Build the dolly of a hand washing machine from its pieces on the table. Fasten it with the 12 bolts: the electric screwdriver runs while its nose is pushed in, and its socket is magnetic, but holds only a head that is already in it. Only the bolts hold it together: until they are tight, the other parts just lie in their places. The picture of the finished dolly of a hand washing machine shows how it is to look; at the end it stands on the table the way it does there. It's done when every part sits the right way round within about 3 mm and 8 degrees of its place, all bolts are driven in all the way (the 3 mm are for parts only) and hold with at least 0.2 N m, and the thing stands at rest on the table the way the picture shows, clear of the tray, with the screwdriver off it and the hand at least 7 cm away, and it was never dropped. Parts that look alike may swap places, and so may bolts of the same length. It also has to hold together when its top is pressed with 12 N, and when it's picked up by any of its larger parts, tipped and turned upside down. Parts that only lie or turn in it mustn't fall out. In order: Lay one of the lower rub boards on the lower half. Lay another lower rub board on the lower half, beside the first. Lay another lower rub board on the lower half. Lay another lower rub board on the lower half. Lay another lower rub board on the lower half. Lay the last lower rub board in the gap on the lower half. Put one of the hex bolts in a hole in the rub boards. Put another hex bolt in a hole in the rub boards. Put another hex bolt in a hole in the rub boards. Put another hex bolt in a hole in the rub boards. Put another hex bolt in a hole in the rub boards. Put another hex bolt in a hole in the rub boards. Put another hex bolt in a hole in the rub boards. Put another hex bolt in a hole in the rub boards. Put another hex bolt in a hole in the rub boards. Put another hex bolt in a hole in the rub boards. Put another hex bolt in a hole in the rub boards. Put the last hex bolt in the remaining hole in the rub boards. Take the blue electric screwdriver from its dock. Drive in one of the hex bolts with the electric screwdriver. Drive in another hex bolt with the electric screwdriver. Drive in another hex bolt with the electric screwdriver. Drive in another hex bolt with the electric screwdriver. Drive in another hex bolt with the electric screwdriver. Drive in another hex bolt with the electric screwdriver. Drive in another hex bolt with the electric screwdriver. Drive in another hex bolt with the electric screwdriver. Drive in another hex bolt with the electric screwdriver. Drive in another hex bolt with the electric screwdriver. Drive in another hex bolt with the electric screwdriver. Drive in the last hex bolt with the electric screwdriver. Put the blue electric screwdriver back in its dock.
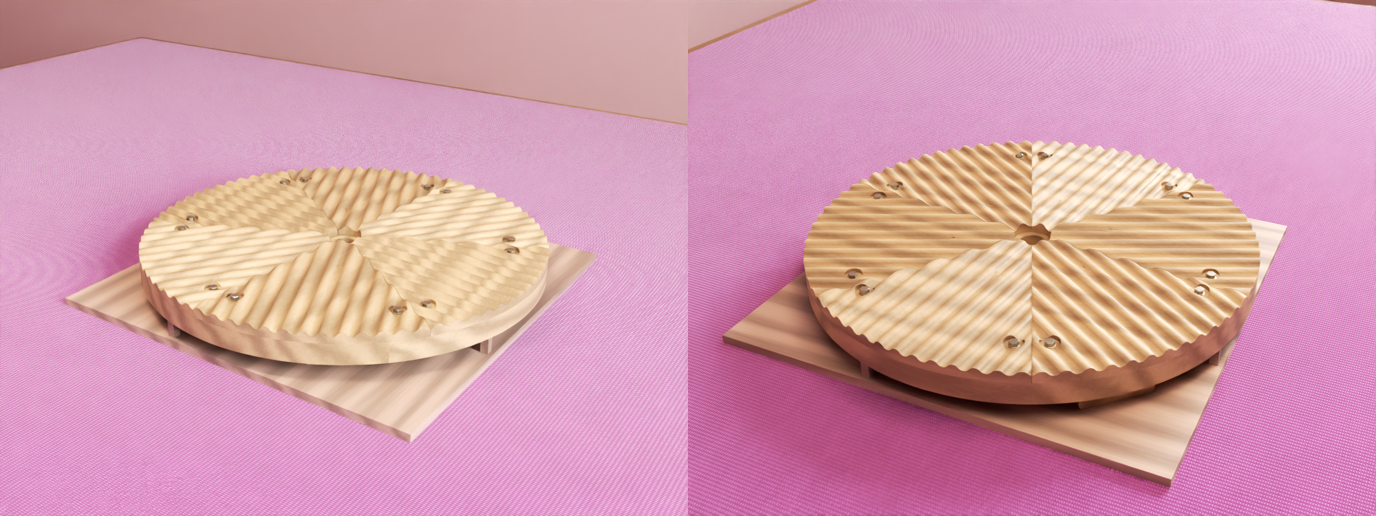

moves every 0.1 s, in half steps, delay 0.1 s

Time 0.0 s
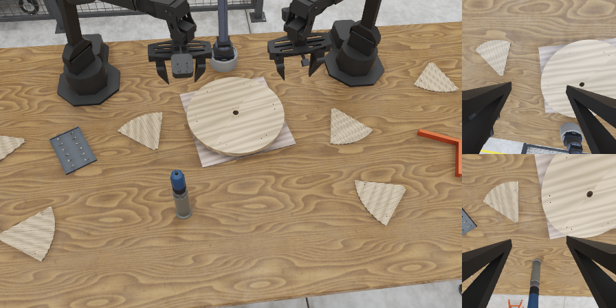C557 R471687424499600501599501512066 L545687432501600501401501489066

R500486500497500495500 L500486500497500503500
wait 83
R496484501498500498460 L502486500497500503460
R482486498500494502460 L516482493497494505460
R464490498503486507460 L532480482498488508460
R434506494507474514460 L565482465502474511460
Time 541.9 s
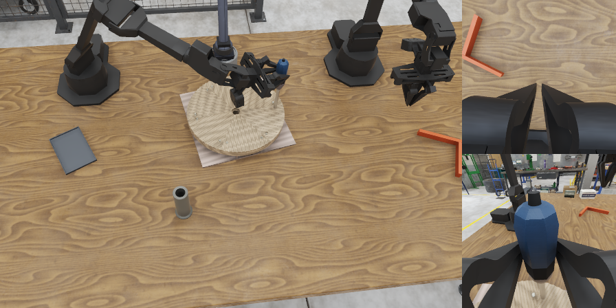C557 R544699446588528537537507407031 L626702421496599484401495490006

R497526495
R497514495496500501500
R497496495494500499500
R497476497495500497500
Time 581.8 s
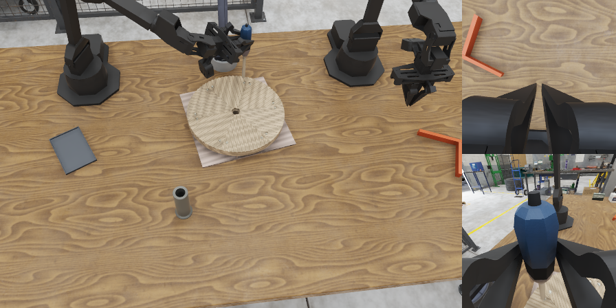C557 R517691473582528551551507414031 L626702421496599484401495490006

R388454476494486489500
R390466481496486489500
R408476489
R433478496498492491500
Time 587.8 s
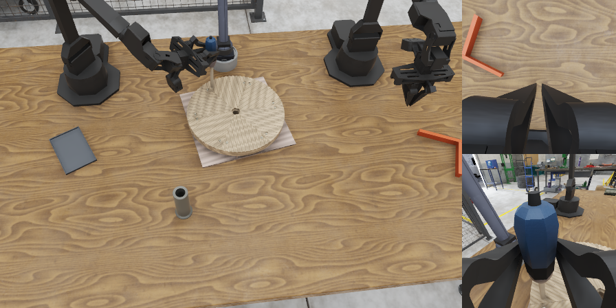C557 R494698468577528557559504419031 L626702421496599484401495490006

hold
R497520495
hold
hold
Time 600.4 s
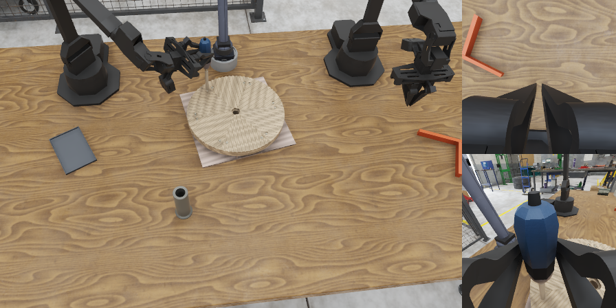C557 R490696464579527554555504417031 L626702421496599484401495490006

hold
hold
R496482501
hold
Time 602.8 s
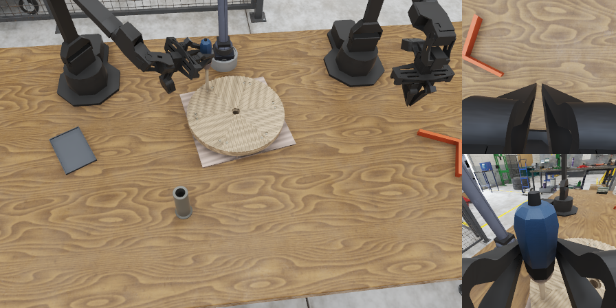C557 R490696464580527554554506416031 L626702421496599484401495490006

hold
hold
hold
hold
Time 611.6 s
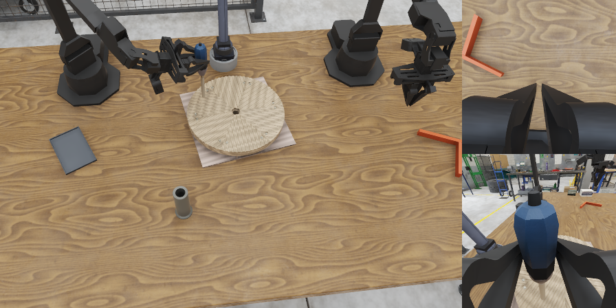C557 R487689447591527532532505405031 L626702421496599484401495490006

R481480453
R490478479497514493500
R495474493
hold
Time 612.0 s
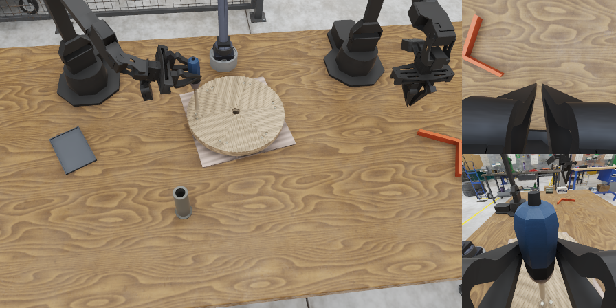C557 R483691436595528516515506401031 L626702421496599484401495490006

hold
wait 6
R498480500
R498488500497500495500
R498498500
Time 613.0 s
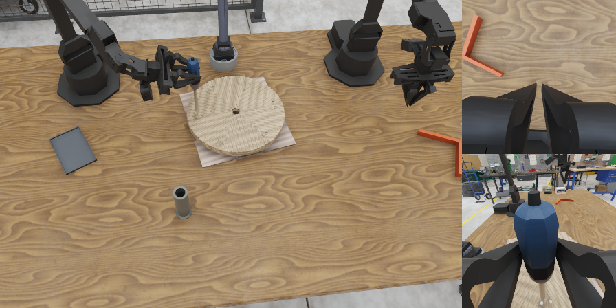C557 R483691436595528515515505401031 L626702421496599484401495490006

R496504499498500498500
R496510501
R497508503
R500504502
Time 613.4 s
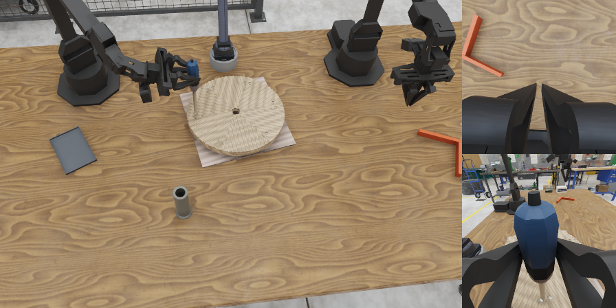C557 R482693436595529516515504401031 L626702421496599484401495490006

R500500500
R502498500
R502496500
R502494500
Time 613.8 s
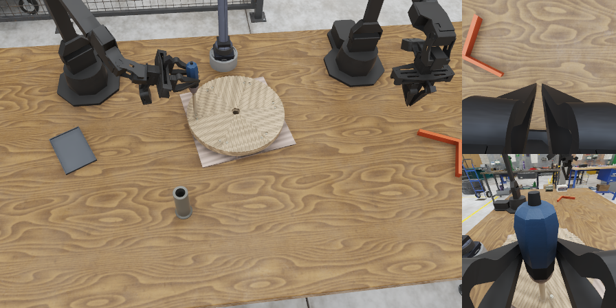C557 R482696437595529516515505401031 L626702421496599484401495490006

R502496498498500498500
R502496498
R502498500
R502498498
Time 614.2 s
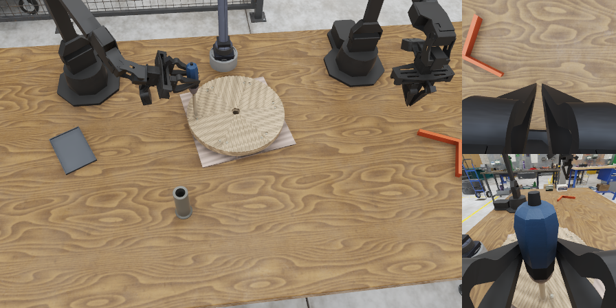C557 R482696437595529516515505401031 L626702421496599484401495490006

R500500498498502500500
R501500496
hold
R500500498498500500500
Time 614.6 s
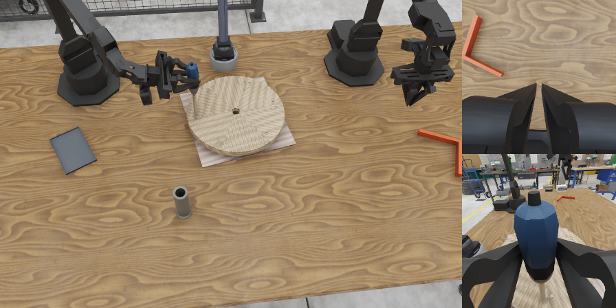C557 R482696437595528515514505401031 L626702421496599484401495490006

hold
hold
hold
hold
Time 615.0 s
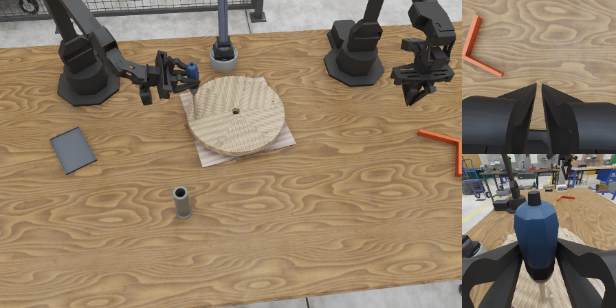C557 R482696437595528515514505401031 L626702421496599484401495490006

hold
R500498498500500498500
R498494500
R498496502502500498500
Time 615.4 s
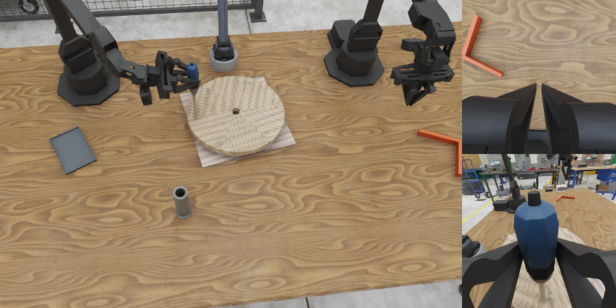C557 R482696437595528515514505401031 L626702421496599484401495490006

R496498501504500499500
R499498496502500498500
R502494490498500498500
R504492489
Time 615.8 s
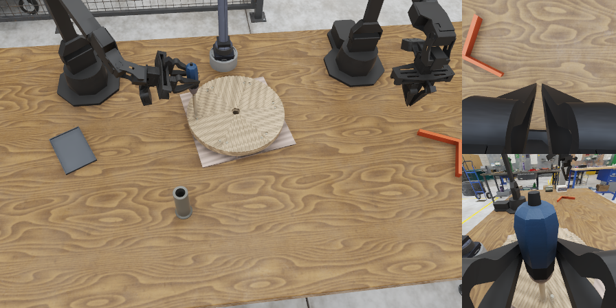C557 R482696436595528515514506401031 L626702421496599484401495490006

R508490493
R504488501498500498500
R500486508
R498484510
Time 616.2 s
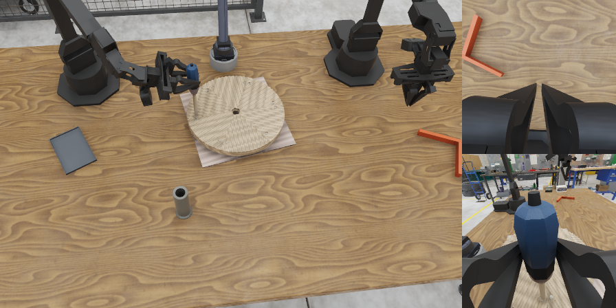C557 R482696436595528515514506401031 L626702421496599484401495490006

R494486511
R492486509
R491486504
R493484503
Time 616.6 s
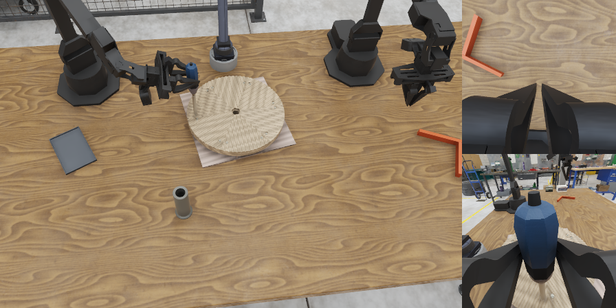C557 R481696437595528515515505401031 L626702421496599484401495490006

hold
hold
hold
hold
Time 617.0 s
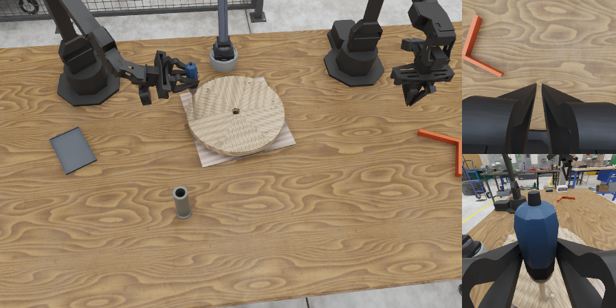C557 R481696437595528515515505401031 L626702421496599484401495490006

hold
hold
R498486500
R501488496
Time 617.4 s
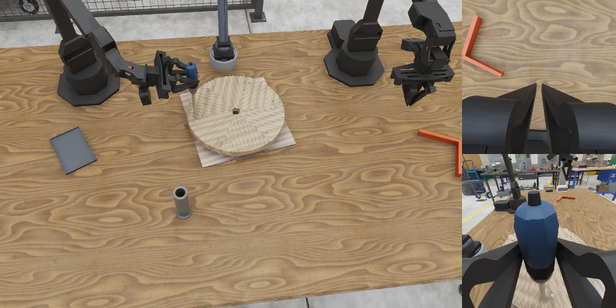C557 R481696437595528515515505401031 L626702421496599484401495490006

R503490495
R504492493
R504498493
R504504493500502500500
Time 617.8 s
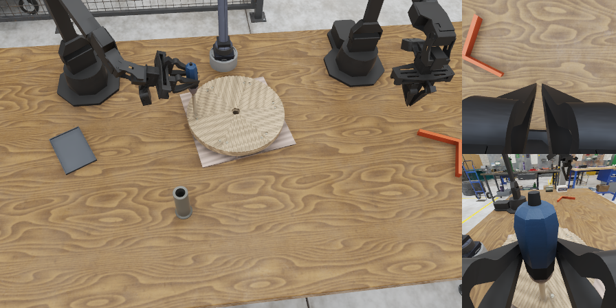C557 R481697437595528516515505401031 L626702421496599484401495490006

R501508496
R498516500499500504500
R496520499499500504500
R496520499
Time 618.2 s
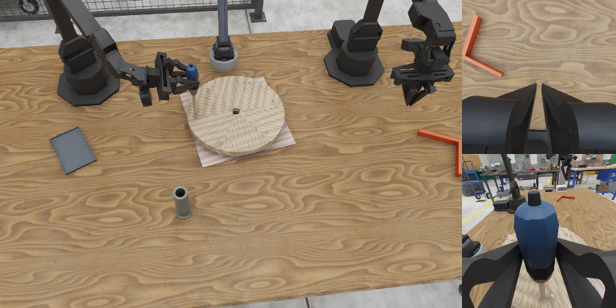C557 R482697436595528515514505401031 L626702421496599484401495490006

R496520499
R496520499
R496518499499500506500
hold
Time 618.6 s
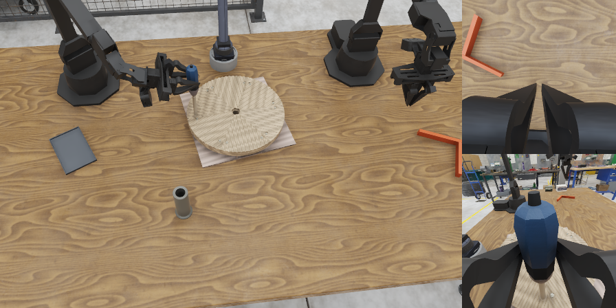C557 R482698436595528515514506401031 L626702421496599484401495490006

hold
R496520499
hold
hold
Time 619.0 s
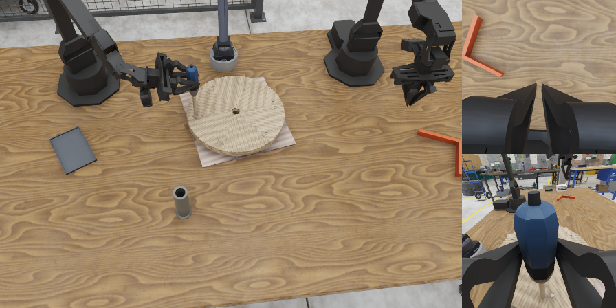C557 R482698436595528515514505401031 L626702421496599484401495490006

hold
hold
hold
hold
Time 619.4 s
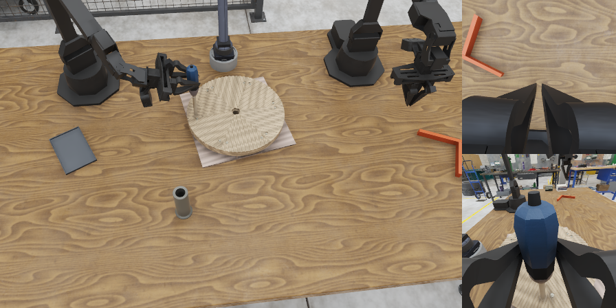C557 R482698436595528515514505401031 L626702421496599484401495490006

R496518499
hold
R496518499
hold
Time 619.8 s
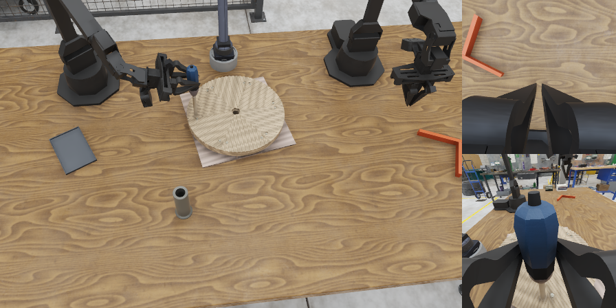C557 R482698436595528515514505401031 L626702421496599484401495490006

R494518499
hold
R494520499
hold
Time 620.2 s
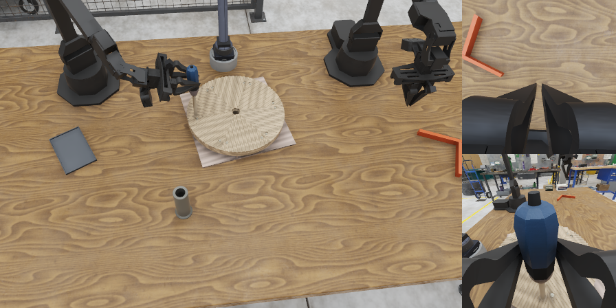C557 R482698436595528515514505401031 L626702421496599484401495490006

hold
hold
R496520499
hold
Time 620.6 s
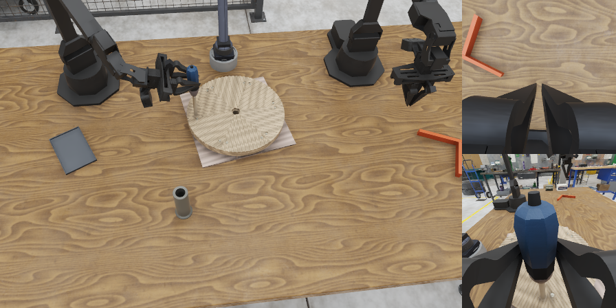C557 R482699436595528515515505401031 L626702421496599484401495490006

hold
hold
R494520499
hold
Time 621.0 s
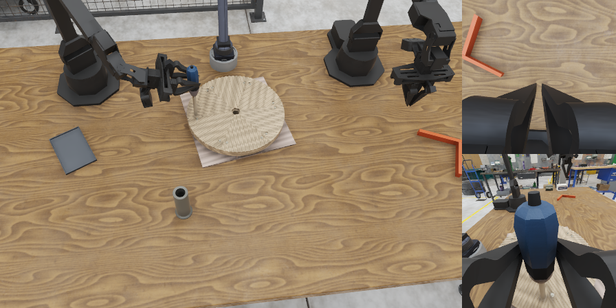C557 R482699436595528515514505401031 L626702421496599484401495490006

hold
hold
R494520499
hold
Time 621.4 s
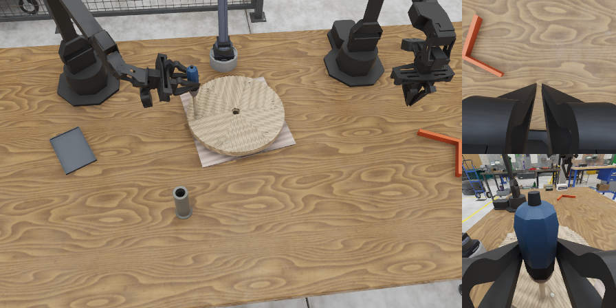C557 R482699436595528515514505401031 L626702421496599484401495490006

hold
R496520499
hold
hold
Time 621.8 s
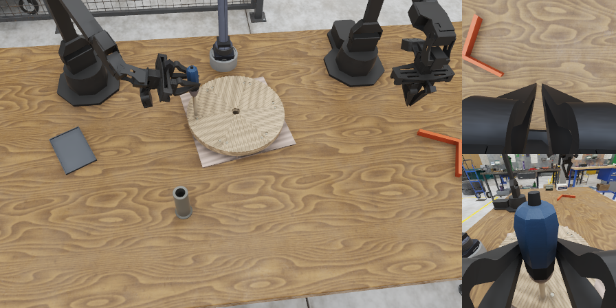C557 R482699436595528515514505401031 L626702421496599484401495490006

R494520499
hold
hold
hold
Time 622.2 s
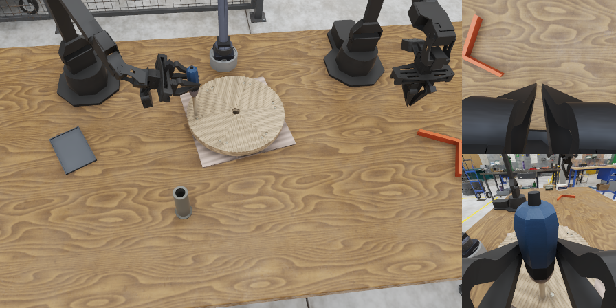C557 R482699436595528515514505401031 L626702421496599484401495490006

hold
hold
hold
hold
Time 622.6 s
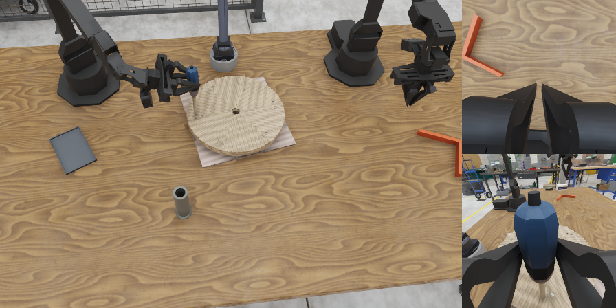C557 R482699436595528515514505401031 L626702421496599484401495490006

R496514499499500504500
R496506501495500503500
R498496500496500501500
R498484500494500499500
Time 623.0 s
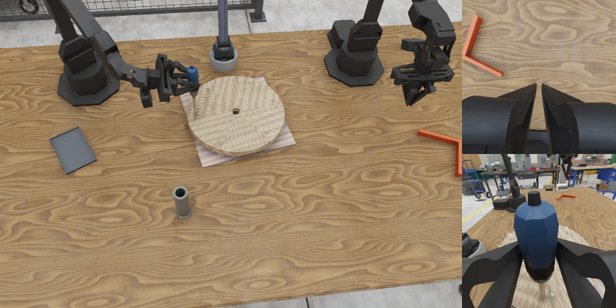C557 R482699436595528515514505401031 L626702421496599484401495490006

R498476498495500495500
R501472496
R501468496497500493500
R501462496
